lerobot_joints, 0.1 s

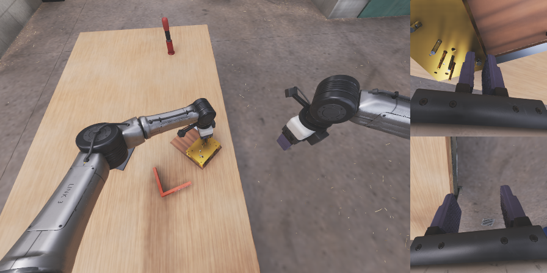R joints 104 55 -103 119 96 -84 -145, 451 -251 282, 0 0 -100, 46 -89 0, 60. L joints 71 12 -93 69 75 -77 -10, 579 21 60, 0 0 -100, 94 34 0, 15. Torso joints 337. Base. Head 2 62. Camera 224 2 707, 47 2 -88, 3 -100 0
{"right_j1.pos": 103.5, "right_j2.pos": 55.2, "right_j3.pos": -103.3, "right_j4.pos": 118.9, "right_j5.pos": 95.8, "right_j6.pos": -84.4, "right_j7.pos": -144.8, "right_grip.pos": 64, "left_j1.pos": 71.3, "left_j2.pos": 11.6, "left_j3.pos": -93.2, "left_j4.pos": 69.1, "left_j5.pos": 74.9, "left_j6.pos": -77.1, "left_j7.pos": -10.2, "left_grip.pos": 16, "t1.pos": 336.6, "forward.pos": 0.0, "left.pos": 0.0, "turn_left.pos": 0.0, "pan.pos": 2.0, "tilt.pos": 62.1}

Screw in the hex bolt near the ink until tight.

{"right_j1.pos": 103.5, "right_j2.pos": 55.2, "right_j3.pos": -103.3, "right_j4.pos": 118.9, "right_j5.pos": 95.9, "right_j6.pos": -84.5, "right_j7.pos": -144.8, "right_grip.pos": 64, "left_j1.pos": 70.6, "left_j2.pos": 11.5, "left_j3.pos": -91.8, "left_j4.pos": 68.9, "left_j5.pos": 73.9, "left_j6.pos": -78.0, "left_j7.pos": 12.5, "left_grip.pos": 12, "t1.pos": 336.2, "forward.pos": 0.0, "left.pos": 0.0, "turn_left.pos": 0.0, "pan.pos": 1.8, "tilt.pos": 62.0}
